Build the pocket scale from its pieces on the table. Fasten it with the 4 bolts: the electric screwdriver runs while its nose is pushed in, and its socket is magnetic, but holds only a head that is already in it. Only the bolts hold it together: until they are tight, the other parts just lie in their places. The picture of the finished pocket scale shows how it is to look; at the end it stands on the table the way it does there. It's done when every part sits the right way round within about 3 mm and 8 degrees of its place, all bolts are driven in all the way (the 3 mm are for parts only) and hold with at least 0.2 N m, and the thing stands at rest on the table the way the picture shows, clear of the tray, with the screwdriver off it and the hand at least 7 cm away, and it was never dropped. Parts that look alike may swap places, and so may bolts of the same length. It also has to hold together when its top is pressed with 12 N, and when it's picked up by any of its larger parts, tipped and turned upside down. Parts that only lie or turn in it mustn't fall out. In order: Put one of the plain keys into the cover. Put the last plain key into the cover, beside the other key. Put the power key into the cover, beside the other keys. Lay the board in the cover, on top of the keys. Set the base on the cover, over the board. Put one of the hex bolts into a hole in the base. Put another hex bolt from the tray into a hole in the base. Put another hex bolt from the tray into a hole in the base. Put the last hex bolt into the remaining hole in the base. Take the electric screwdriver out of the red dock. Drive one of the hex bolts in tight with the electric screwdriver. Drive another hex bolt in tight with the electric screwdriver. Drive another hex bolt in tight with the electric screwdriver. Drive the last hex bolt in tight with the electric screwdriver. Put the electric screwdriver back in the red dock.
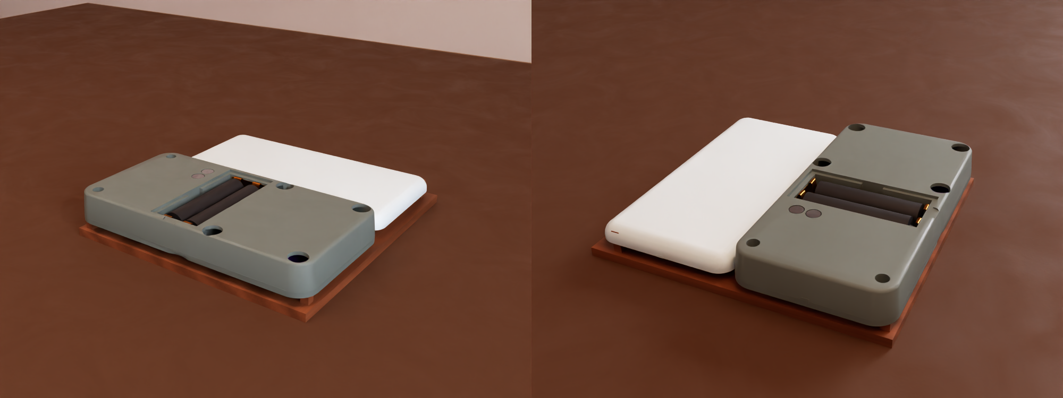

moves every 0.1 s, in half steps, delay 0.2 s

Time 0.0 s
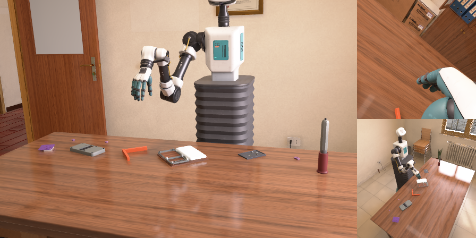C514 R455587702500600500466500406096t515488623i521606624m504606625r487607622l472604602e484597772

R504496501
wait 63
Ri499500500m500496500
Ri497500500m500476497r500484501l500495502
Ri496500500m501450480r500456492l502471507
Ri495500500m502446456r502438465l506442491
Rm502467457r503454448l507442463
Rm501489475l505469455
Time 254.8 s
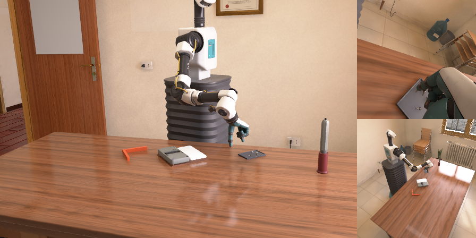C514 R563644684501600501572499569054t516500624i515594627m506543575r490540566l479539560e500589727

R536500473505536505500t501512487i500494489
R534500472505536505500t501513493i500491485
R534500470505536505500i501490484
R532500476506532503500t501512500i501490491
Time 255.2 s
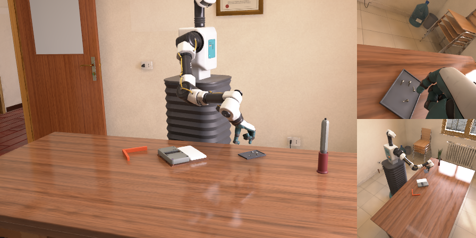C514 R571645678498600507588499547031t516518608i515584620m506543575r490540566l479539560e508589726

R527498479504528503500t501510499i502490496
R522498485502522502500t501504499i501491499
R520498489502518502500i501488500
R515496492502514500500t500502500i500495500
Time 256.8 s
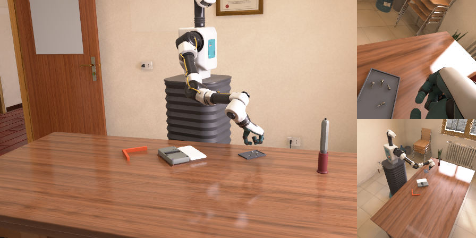C514 R580646671498599513598500518003t517534606i518560608m506543573r490540565l479539558e518587725

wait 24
R501498506498506500500
R502502512496516497500
R504508519496526497500
R507508523495532495500
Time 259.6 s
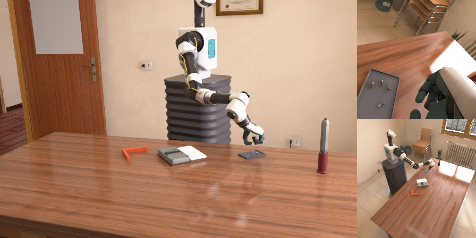C514 R581646671498599513599500517004t517533606i518561608m506543574r491540566l479539560e517587725

R509510525493536495500
R511510526493536495500
R511510526492536497500
R509510525492538497500
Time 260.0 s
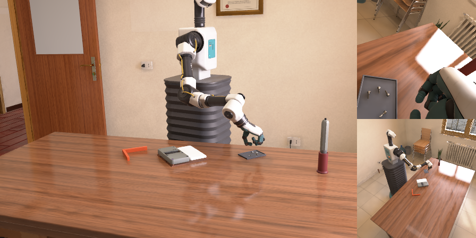C514 R582648675503600509600497494004t517533606i518561608m506543574r491540566l479539560e508594732

R509508525492538497500
R511510526492538499500
R511508524492534499500
R509506519492528499500
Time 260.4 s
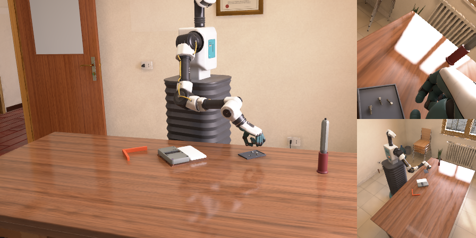C514 R584650679507600503596494471004t517533606i518561608m506543574r491540566l479539560e503601742

R508506517494522499500
R506506515496520501500
R505502511496514501500
hold
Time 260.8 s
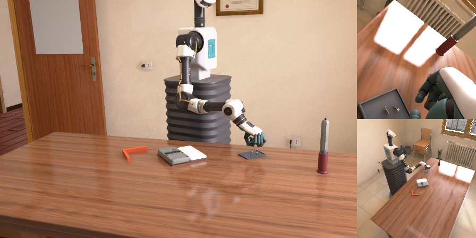C514 R586653683508600496585491449004t517533606i518561608m506543574r491540566l479539560e505606752

hold
hold
hold
hold
hold
